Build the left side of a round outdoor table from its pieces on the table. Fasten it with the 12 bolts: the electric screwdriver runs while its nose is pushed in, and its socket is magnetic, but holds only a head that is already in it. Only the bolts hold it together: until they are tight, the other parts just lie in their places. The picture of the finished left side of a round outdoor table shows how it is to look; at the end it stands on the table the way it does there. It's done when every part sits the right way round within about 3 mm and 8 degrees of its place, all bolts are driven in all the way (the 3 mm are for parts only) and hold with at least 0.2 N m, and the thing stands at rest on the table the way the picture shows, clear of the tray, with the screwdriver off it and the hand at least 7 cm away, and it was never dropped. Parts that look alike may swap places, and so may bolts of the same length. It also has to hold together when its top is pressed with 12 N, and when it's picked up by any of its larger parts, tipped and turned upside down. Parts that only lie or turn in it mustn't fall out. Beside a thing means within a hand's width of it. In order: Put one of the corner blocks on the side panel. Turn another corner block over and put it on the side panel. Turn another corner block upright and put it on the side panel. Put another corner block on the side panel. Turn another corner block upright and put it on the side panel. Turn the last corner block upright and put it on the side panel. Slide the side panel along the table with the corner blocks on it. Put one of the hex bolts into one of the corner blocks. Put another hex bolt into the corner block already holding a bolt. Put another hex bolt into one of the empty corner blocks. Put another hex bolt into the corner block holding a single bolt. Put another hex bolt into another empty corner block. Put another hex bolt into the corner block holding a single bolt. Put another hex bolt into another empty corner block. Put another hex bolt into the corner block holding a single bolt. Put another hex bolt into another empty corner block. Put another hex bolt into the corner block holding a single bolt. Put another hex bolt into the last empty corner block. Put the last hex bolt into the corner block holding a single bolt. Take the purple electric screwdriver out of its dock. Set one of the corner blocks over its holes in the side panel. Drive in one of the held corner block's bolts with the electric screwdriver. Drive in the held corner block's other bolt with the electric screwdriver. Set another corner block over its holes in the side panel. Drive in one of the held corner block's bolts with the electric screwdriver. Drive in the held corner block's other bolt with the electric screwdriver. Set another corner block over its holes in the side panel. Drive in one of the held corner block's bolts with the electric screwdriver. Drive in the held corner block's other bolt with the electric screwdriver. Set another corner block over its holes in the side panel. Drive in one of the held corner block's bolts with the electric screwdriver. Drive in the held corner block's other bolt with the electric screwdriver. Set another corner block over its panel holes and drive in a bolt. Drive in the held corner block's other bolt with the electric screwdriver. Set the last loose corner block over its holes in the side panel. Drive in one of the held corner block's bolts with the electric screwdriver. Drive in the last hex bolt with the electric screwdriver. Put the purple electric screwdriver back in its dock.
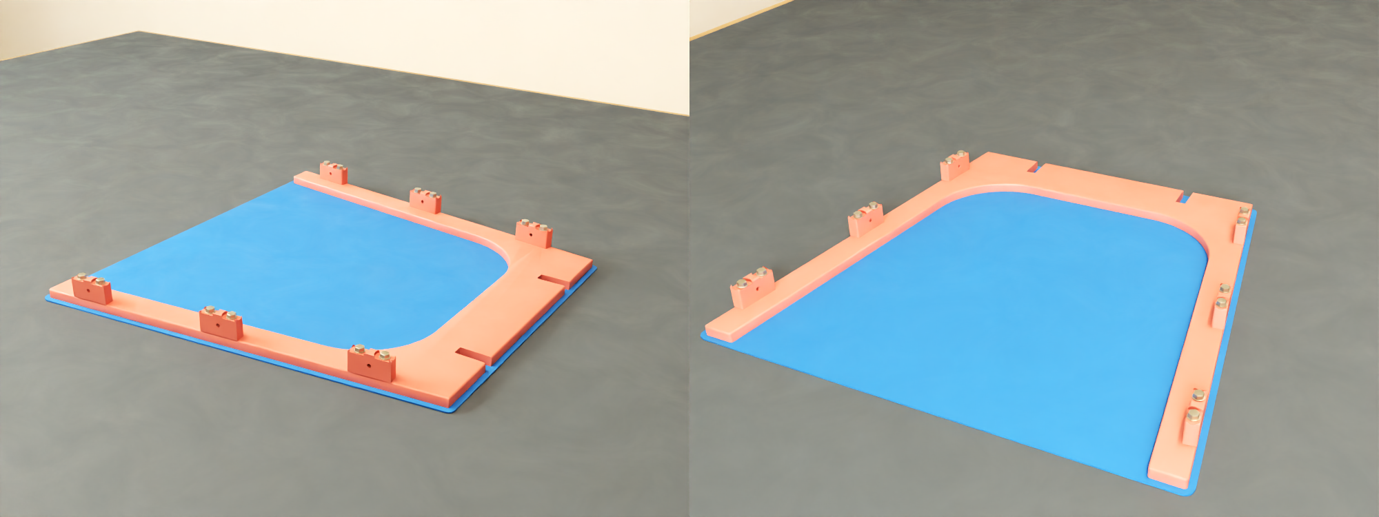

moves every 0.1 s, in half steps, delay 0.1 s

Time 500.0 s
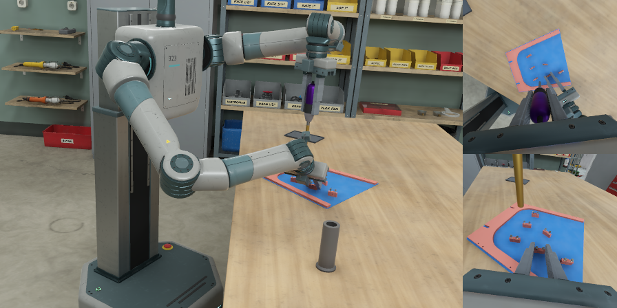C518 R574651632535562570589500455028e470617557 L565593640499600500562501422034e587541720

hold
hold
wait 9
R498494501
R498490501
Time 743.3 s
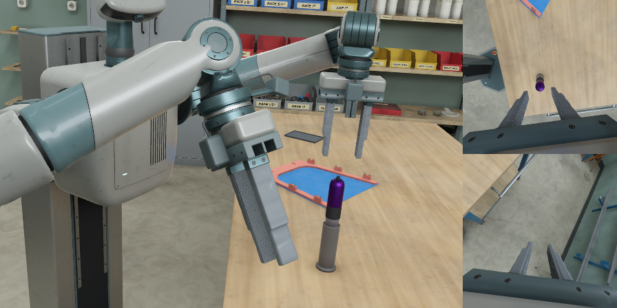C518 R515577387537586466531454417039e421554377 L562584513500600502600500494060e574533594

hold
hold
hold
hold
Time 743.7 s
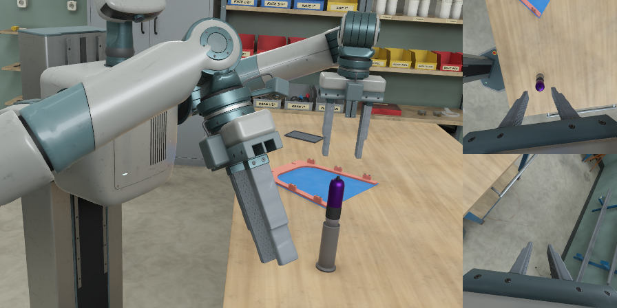C518 R515577387537586466531454417039e421554377 L562584513500600502600500494060e574533594

hold
hold
hold
hold
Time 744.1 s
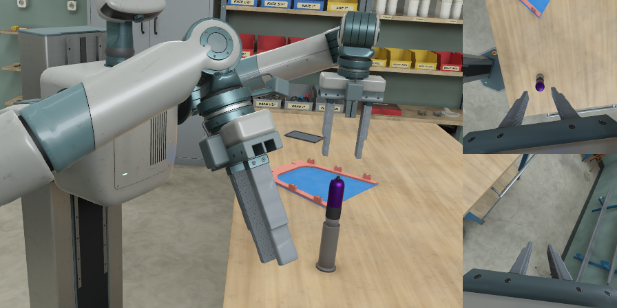C518 R515577387537586466531454417039e420554377 L562584513500600502600500494060e574533594

done
